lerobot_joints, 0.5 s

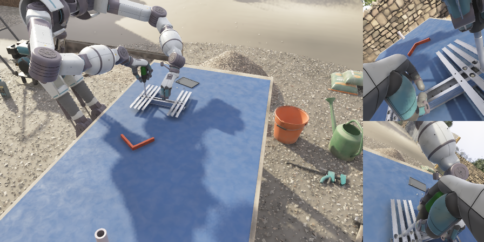R joints 101 53 -104 130 35 -36 45, 542 -17 159, 13 16 -98, 56 81 21, 21, tips 22 36 153, 34 76 155, 9 77 154. L joints 94 33 -99 86 114 -38 -57, 695 -33 45, 0 -13 -99, -1 99 -13, 0, tips 24 -44 133, 27 -72 136, 9 -54 93. Torso joints 488. Base. Camera 1231 -1426 968, -24 77 -59, 95 31 2
{"right_j1.pos": 100.6, "right_j2.pos": 53.3, "right_j3.pos": -104.3, "right_j4.pos": 130.4, "right_j5.pos": 35.5, "right_j6.pos": -36.0, "right_j7.pos": 45.1, "right_grip.pos": 17, "right_thumb_x.pos": 21.6, "right_thumb_y.pos": 35.6, "right_thumb_z.pos": 153.0, "right_index_x.pos": 33.9, "right_index_y.pos": 75.9, "right_index_z.pos": 154.5, "right_middle_x.pos": 9.1, "right_middle_y.pos": 77.2, "right_middle_z.pos": 154.2, "left_j1.pos": 94.3, "left_j2.pos": 32.6, "left_j3.pos": -98.9, "left_j4.pos": 85.7, "left_j5.pos": 114.5, "left_j6.pos": -37.7, "left_j7.pos": -56.8, "left_grip.pos": 0, "left_thumb_x.pos": 24.3, "left_thumb_y.pos": -44.2, "left_thumb_z.pos": 133.0, "left_index_x.pos": 27.2, "left_index_y.pos": -72.0, "left_index_z.pos": 135.6, "left_middle_x.pos": 8.8, "left_middle_y.pos": -54.1, "left_middle_z.pos": 92.8, "t1.pos": 487.9, "forward.pos": 0.0, "left.pos": 0.0, "turn_left.pos": 0.0}

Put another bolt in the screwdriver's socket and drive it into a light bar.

{"right_j1.pos": 100.5, "right_j2.pos": 53.5, "right_j3.pos": -104.2, "right_j4.pos": 130.5, "right_j5.pos": 35.4, "right_j6.pos": -35.8, "right_j7.pos": 45.1, "right_grip.pos": 5, "right_thumb_x.pos": 24.8, "right_thumb_y.pos": 62.7, "right_thumb_z.pos": 144.0, "right_index_x.pos": 31.0, "right_index_y.pos": 62.4, "right_index_z.pos": 150.0, "right_middle_x.pos": 8.4, "right_middle_y.pos": 66.2, "right_middle_z.pos": 149.3, "left_j1.pos": 94.3, "left_j2.pos": 32.6, "left_j3.pos": -98.9, "left_j4.pos": 85.7, "left_j5.pos": 114.5, "left_j6.pos": -37.7, "left_j7.pos": -56.8, "left_grip.pos": 0, "left_thumb_x.pos": 24.3, "left_thumb_y.pos": -44.6, "left_thumb_z.pos": 132.7, "left_index_x.pos": 27.2, "left_index_y.pos": -71.5, "left_index_z.pos": 135.3, "left_middle_x.pos": 8.8, "left_middle_y.pos": -54.2, "left_middle_z.pos": 92.9, "t1.pos": 488.0, "forward.pos": 0.0, "left.pos": 0.0, "turn_left.pos": 0.0}
